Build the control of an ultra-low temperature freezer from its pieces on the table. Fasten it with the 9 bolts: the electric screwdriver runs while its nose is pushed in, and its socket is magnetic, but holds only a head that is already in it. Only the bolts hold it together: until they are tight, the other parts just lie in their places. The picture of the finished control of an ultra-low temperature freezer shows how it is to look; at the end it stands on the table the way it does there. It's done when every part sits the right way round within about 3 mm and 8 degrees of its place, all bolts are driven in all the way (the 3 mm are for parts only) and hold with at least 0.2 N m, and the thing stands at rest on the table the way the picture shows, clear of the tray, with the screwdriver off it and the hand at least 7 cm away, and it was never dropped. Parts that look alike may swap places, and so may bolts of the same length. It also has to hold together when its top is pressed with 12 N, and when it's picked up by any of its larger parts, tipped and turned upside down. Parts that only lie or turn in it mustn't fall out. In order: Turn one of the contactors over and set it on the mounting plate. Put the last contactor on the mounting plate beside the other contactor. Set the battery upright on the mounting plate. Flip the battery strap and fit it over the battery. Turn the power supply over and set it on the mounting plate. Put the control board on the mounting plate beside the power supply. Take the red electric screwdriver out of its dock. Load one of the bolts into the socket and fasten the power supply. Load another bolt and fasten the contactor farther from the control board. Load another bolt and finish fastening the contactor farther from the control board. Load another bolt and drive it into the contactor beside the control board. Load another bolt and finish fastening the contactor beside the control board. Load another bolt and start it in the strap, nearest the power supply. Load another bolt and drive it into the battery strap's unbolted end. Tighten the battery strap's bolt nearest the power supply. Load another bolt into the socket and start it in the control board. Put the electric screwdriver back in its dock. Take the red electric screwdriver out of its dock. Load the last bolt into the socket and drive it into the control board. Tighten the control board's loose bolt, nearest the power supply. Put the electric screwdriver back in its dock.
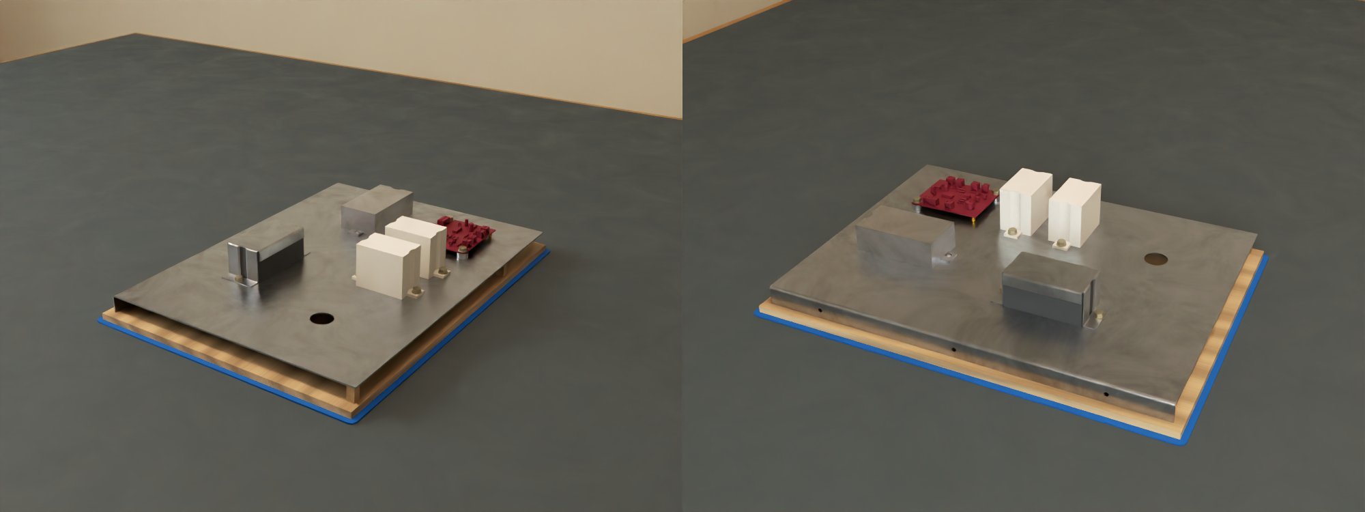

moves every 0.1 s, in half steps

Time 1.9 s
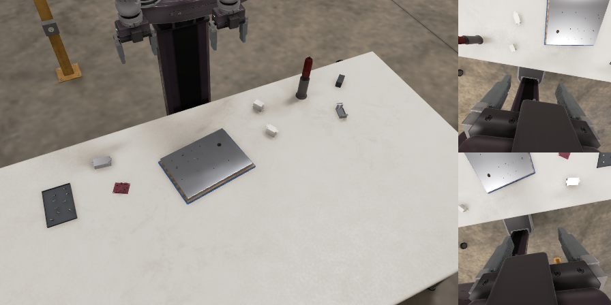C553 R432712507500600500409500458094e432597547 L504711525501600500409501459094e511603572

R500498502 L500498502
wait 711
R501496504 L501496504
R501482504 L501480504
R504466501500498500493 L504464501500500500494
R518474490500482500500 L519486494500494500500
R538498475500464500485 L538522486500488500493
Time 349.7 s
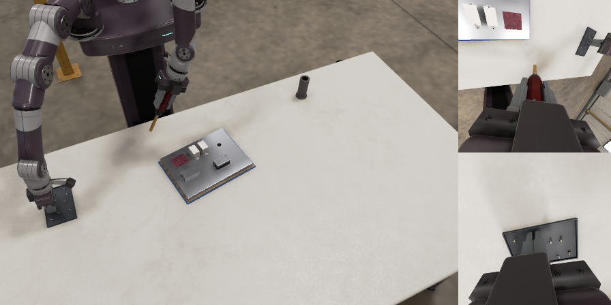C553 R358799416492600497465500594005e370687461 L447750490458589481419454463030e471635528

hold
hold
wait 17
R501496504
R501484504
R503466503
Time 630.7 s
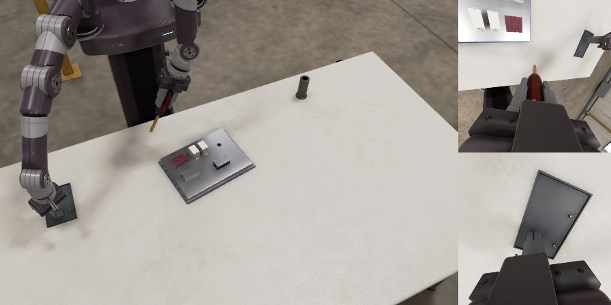C553 R363799412493600505559500580002e374695460 L449749490458589479419454463030e473631522

R503478503
R505458503500498498500
R506440511502496498500
R522442528503490493500
R549464557506478482500
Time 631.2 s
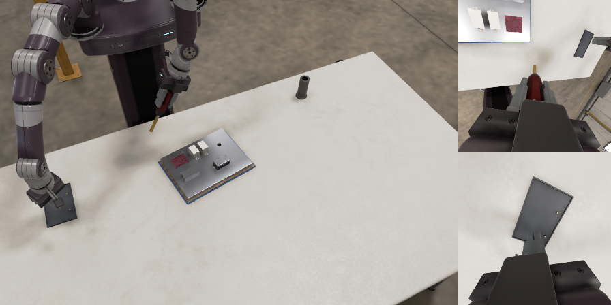C553 R367788416496600505554497584002e374680459 L449749490458589479419454463030e473631522

R567484575509470476500
R573494582511468473500
R575498582508468472500
R575500582506468470500
R573498582506468470500
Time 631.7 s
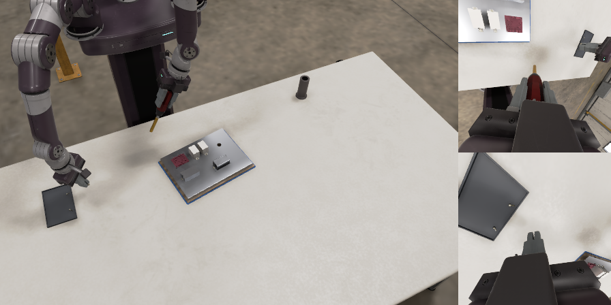C553 R386787436518598513525483595002e378669461 L449749490458589479419454463030e473631522

R573496582503468469500
R575498582501468467500
R575500582499470467500
R573498582497470468500e520504506
R574498584497470468500
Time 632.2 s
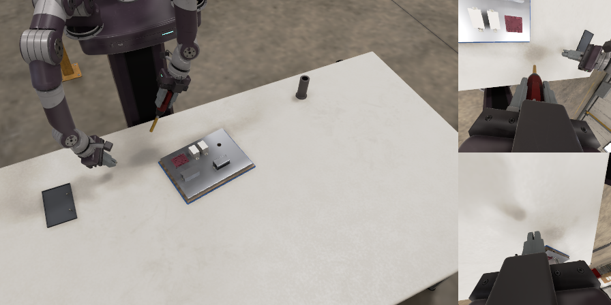C553 R406787458539590521491481598002e383668463 L449749490458589479419453463030e473631521

R574498584497470466500
R574496584499472466500
R571494581497474466500
R567496575493476467500
R559496563490480472500
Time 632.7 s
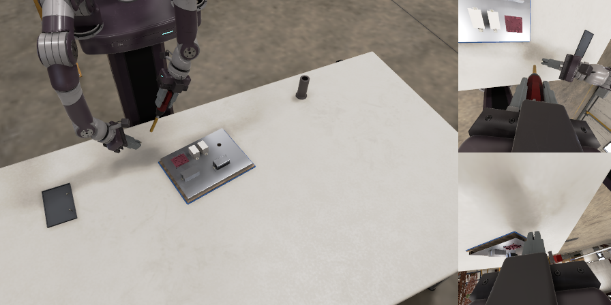C553 R425787478557577529463493593002e390673467 L449749490458589479419454463030e473631521

R543496548489486480500
R525496531493492487500
R511498514
hold
R500498502500500498500
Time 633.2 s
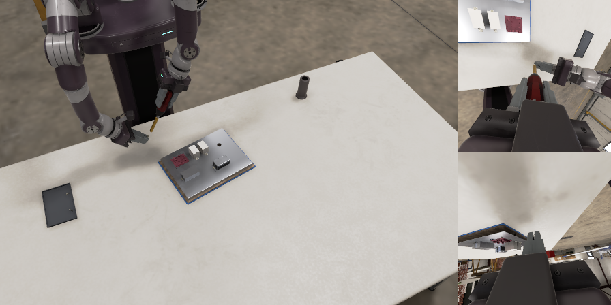C553 R430786483561574528458499591002e393675470 L449749490458589479419454463030e473631521

hold
hold
hold
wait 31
R507490503
R513478503502500498500
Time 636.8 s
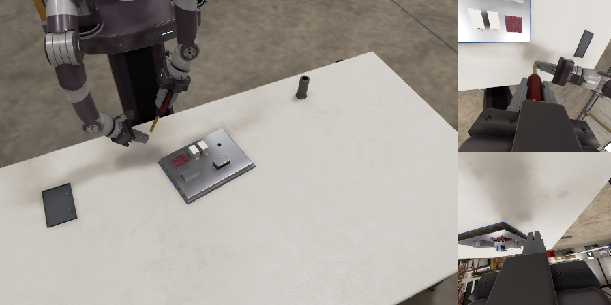C553 R431785483562573528458500591002e394674470 L449749490458589479419454463030e473631521

R515474505
R513476505502500498500
R510482506
R505486503
R503492503
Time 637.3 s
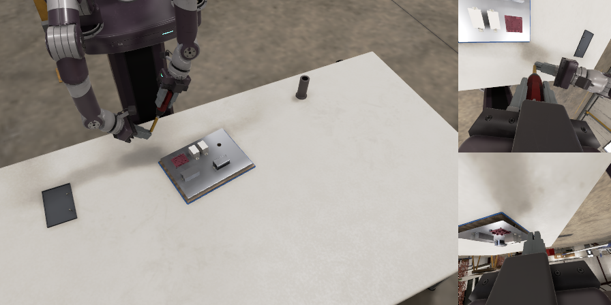C553 R433780483563572529459500591002e396670471 L449749490458588479419453463030e473631521

R503498505
hold
R499496504
R497496503
R496496501
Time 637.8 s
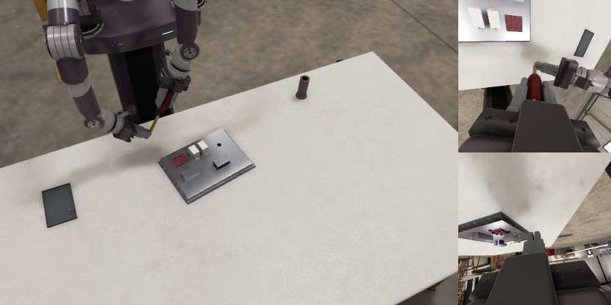C553 R433780484563572529459500591002e396670471 L449749490458588480420453463030e473631521

R498496498
R502496498
R504498499
R504498501
R503498503
